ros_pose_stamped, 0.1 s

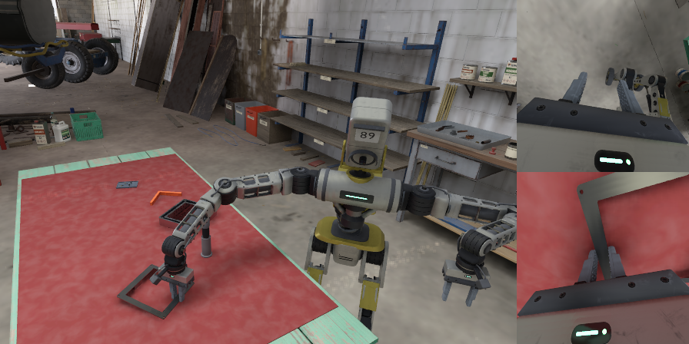R 476 -537 12, 0 0 -100, -7 -100 0, 21. L 299 340 132, 0 0 -100, 0 -100 0, 56. Base. Camera 1256 -15 894, -87 -27 -40, -31 95 3
right_pose: {position: {x: 0.4758, y: -0.5374, z: 0.0120}, orientation: {x: -0.999, y: 0.036, z: 0.000, w: 0.000}}
right_gripper: {position: 0.0210}
left_pose: {position: {x: 0.2993, y: 0.3404, z: 0.1318}, orientation: {x: -1.000, y: 0.000, z: -0.001, w: 0.002}}
left_gripper: {position: 0.0558}
base: {forward: 0.0000, left: 0.0000, turn_left: 0.000}

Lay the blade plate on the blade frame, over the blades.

right_pose: {position: {x: 0.4757, y: -0.5293, z: 0.0090}, orientation: {x: -0.999, y: 0.036, z: 0.001, w: 0.000}}
right_gripper: {position: 0.0153}
left_pose: {position: {x: 0.2996, y: 0.3402, z: 0.1318}, orientation: {x: -1.000, y: 0.000, z: -0.001, w: 0.002}}
base: {forward: -0.0001, left: -0.0001, turn_left: 0.000}
